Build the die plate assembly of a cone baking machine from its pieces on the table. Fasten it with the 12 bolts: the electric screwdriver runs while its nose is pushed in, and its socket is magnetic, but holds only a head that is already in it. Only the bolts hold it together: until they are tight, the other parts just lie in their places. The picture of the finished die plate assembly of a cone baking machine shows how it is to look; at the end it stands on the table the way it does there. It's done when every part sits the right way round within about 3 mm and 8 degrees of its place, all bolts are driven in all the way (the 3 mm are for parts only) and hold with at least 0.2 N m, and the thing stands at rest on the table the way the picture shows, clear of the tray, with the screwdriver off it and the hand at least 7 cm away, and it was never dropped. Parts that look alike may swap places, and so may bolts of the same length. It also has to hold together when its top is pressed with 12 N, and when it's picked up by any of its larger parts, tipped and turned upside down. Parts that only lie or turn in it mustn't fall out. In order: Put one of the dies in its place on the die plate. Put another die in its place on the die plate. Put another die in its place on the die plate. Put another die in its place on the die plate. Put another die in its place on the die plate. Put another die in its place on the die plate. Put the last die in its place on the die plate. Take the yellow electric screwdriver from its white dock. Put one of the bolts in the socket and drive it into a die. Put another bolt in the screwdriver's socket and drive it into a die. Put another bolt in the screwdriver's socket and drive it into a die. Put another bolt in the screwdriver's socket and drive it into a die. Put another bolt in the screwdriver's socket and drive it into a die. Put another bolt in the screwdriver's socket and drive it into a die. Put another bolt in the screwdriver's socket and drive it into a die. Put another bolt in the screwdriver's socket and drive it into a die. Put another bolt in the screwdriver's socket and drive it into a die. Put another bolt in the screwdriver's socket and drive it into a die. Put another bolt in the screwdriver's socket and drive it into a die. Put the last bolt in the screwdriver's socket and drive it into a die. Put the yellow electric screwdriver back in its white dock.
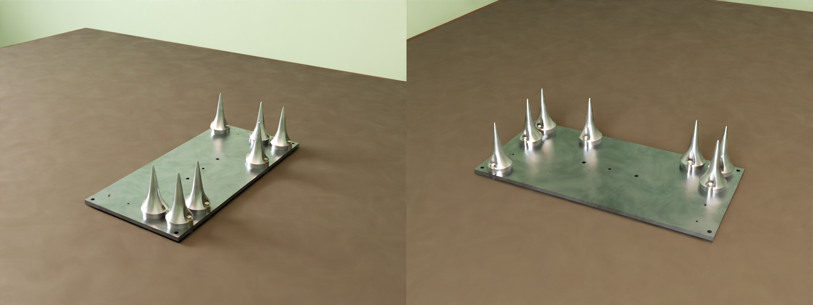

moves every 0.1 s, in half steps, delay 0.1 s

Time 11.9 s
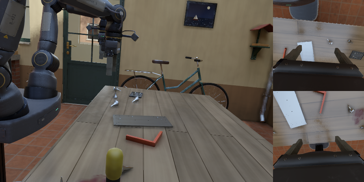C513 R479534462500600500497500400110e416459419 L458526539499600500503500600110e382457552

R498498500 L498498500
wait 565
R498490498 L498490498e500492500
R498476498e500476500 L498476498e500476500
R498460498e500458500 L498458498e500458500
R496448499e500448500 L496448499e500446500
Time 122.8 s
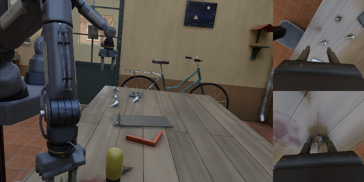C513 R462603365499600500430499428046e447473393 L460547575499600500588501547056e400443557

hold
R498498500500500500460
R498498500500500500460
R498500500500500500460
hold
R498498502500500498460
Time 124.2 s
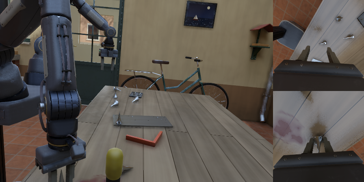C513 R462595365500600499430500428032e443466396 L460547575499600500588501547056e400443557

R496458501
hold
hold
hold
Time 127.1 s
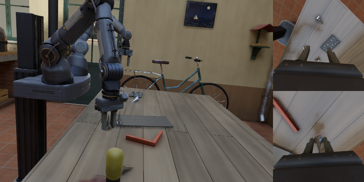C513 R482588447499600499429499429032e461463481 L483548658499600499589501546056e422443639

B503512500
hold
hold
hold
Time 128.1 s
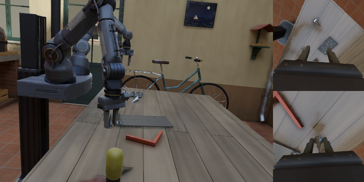C513 R483589450500600500429499429032e462463484 L484547660499600500589501546056e423443642

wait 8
R499494504 L499500496
R501480516502498500500 L504504476496502501500
R504466537504496499500 L510510453492506501500
R509464568511492498500 L514512429486512502500
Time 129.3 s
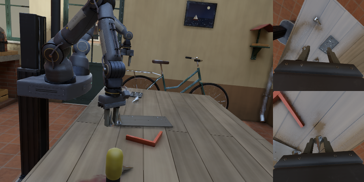C513 R484585453500600501430501428032e460460486 L485549655498600497590503544056e425443642

R513468595515486496500 L516514413481518503500
R512474609519482495500 L516520403475522502500
R512476613524480492500 L517524395469524501500
R509476615528478490500 L517524395465526500500
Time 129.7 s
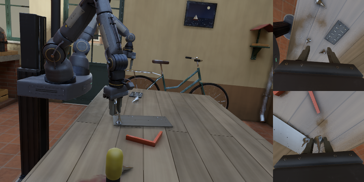C513 R487580475503599514439513422032e454453490 L489553636495598481595510530056e431445643

R509474615528476488500 L517522395462528498500
R512472613529474486500e477488490 L515522395460528495500
R513468616531474485500 L514522393460528495500
R513468616531474483500 L516522393461526493500
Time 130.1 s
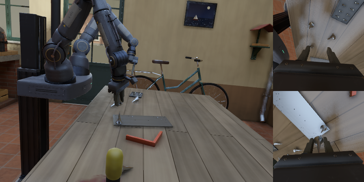C513 R489574499507594534456534417032e449450488 L493558614490589456599514506056e442452647

R513468616531476483500 L517520397461524492500
R513470616530476481500 L517520397463522490500
R515474616528478480500 L519520398467520491500
R515474616526480480500 L519520400471516491500
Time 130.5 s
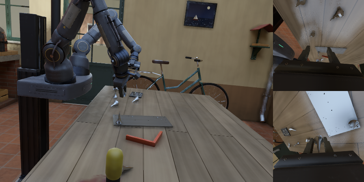C513 R492568523511583554476555420032e448451484 L497562593486576437599507487056e454462651

R514472612523484482500e521514497 L517520410477512492500
R510474609521486483500 L512516429485508493500
R509478603516488486500 L508510451491504494500
R509484583512492490500 L504504474
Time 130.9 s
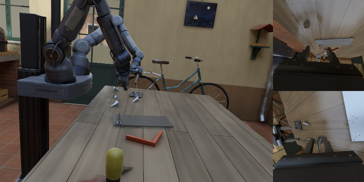C513 R495564546513574566491568427032e453454485 L500566577485569429598501480056e463470651

R508488560507496493500
R503494529
hold
R498498500
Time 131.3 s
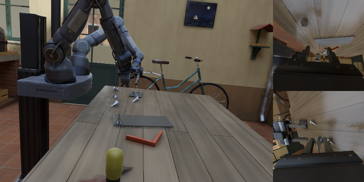C513 R496562554514571569495570429032e455455486 L500566576485568429598500480056e463470651

hold
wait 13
R511506492497502504500 L494490511504496503500
R531518483495506507500 L491480531513492504500
R549532472485514516500 L488472551527484508500
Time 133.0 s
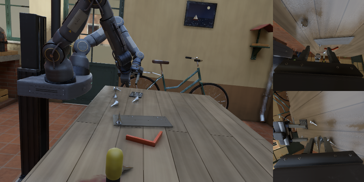C513 R498563553513572568492569428032e457456488 L500565578486570430598502482056e461467650

R559544461476522522500 L484470560540476513500
R570550457467530529500 L483468564548470514500
R575552454462538532500 L485468564553466513500
R577550452458542532500 L487470565551462508500
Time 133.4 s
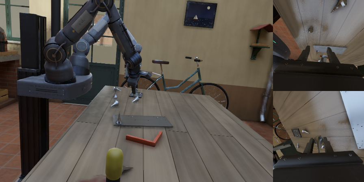C513 R511573545509585552469552420032e464459506 L497559590490586450599513502056e449452641

R577552450455546529500e538560640 L487470565552460505500
R581550449454548523500 L487470567550460502500
R581546451455546517500 L487468567547464500500
R577548452461538514500 L488466563539470498500
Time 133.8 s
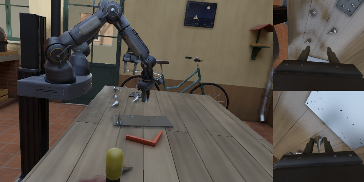C513 R528584534503598520436517425032e471474531 L495553604497598482594510534056e438444633

R566554458468532509500 L487468555529476497500
R542554468481520505500 L490478535519486497500
R519548483492510501500
R506532491
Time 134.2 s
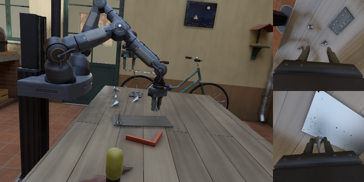C513 R540594527498600500422499437032e478491537 L493547614500600500588500548056e432441632

L498500500
R498500500500500500500
hold
L498498498
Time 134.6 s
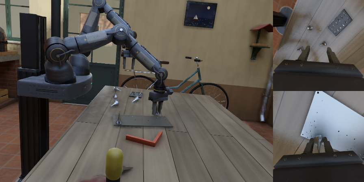C513 R540597527499600500422499438032e479492537 L493548614500600500588500548056e433442632

hold
hold
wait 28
R498504500
R498512502
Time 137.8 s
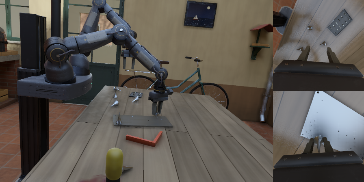C513 R540598527499600500422499438032e479492537 L493548614500600500588500548056e433442632

R500514502500500502500
R500510502
R498506498
R496506497
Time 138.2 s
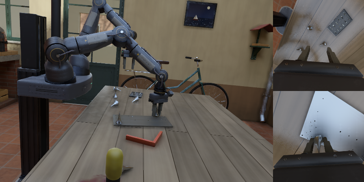C513 R541600527498600499422498438032e480495537 L493548614500600500588500548056e433442632

R498504498
R498502500
R498500500
R498502500
hold
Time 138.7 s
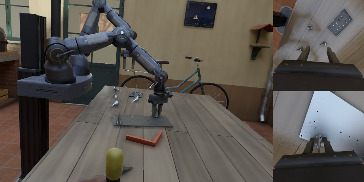C513 R541601527498600499422498438032e480495537 L493547614500600500588500548056e433442632

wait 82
R498502498500500500514
R498502498500500500507
hold
hold
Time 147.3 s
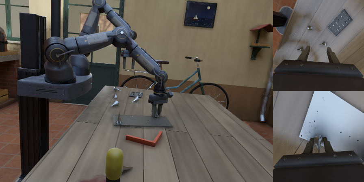C513 R540601527498600499422498438043e480495537 L493547614500600500588500548056e433442632

R504496503 L503508496500504500490
R500482502 L509528493500514500500
R498460502 L520550491500530500500
R496438501 L532568489500550500500
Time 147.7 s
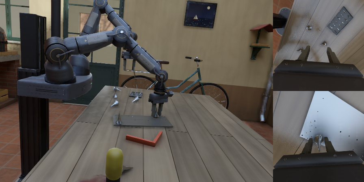C513 R541598527498600499422498438039e479493537 L495553613499600500592500538056e438443631

R496424499 L538576488500566500500
R494422499e479456507 L537578486500574500500
R496434497 L535574485500576498500
R496462499 L535572485500576498500
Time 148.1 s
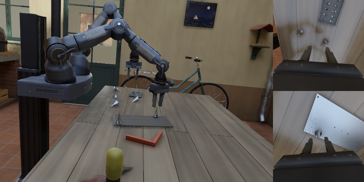C513 R540583527498600499422498438039e475483538 L503569611499600500599501488046e455452631

L536574488500574498500
L536576488500566500500
L532574489500554500500
L522562491500534498500
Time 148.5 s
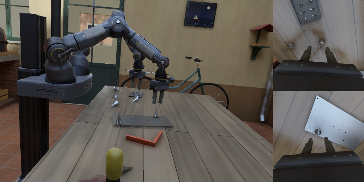C513 R540582527498600499422498438039e474483538 L511585608498600501583502444046e469465631

L513542494500518498500
L505520497
hold
hold
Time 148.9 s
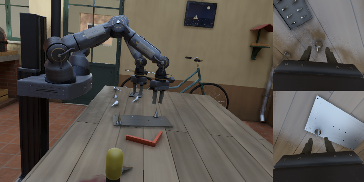C513 R540581527498600499422498438039e474483538 L513591608499600501578501437046e473469631

L498498498
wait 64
L498500500
L500516500
L500536498498500498500
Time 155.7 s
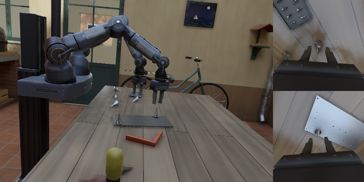C513 R540581527498600499422498438039e474483538 L513593608499600501578501437046e474470631

L500546498
L500542500
L498530500
L496516497
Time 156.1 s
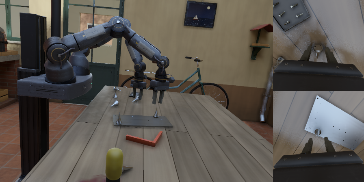C513 R540582527498600499422498438039e474483538 L513601608500600500578500437046e478476630

L498508498
L500504498
L498502500
hold
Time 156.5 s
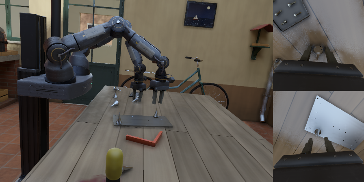C513 R540582527498600499422498438039e474483538 L513603607500600500578500437046e479477629

L498498500
L498498500500500500460
L498498500500500500460
L498498500500500500460
hold
L498498498500500500460
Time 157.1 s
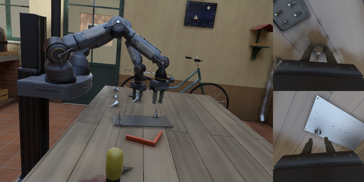C513 R540582527498600499422498438039e474483538 L513603608500600500578500437032e479477629

L498498498500500500490
L498498498500500500490
L498490500500500500490
L498478502
L498460500
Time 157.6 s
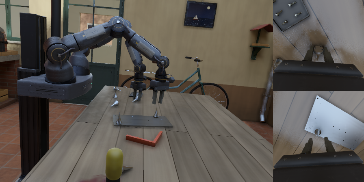C513 R540582527498600499422498438039e474483538 L513601608500600500578500437032e478476630

L497448495
L499438496
L498440498
L498460500
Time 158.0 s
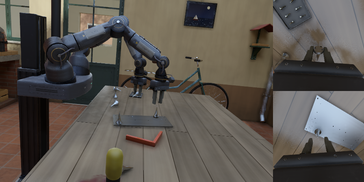C513 R540582527498600499422498438039e474483538 L513590607500600500578500437032e472468631

hold
L498498500
hold
hold
hold
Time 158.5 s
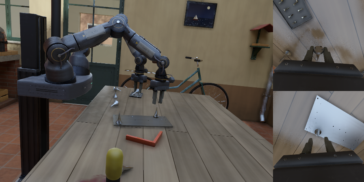C513 R540582527498600499422498438039e474483538 L513588607500600500578500437032e471467632

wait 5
R494492501502498500505 L497494491498498500500
R483476507504490501500 L494482477490492496500
R467456517510478500500 L489470456481484495500
R449436526520464499500 L484460437464474494500
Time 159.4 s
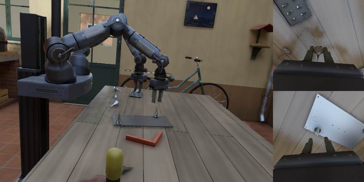C513 R537577529497600502427500432039e472477537 L512585603502600493581495442032e469465633

R438424530526450500500 L480456424454468496500
R436422532531442497500 L482458424447464499500
R438420532535436494500 L486458425443462501500
R440422531538436490500 L485458429440462504500
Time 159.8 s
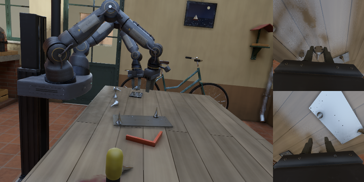C513 R524562536495597523459519411044e462460525 L509577587509591460592478469032e463466645

R440424531538438488500 L483456432440466508500
R438420532537438484500e454454434 L481456432438468510500
R436418532535444482500 L481452432437470512500
R435422528531454483500 L481448428437472516500
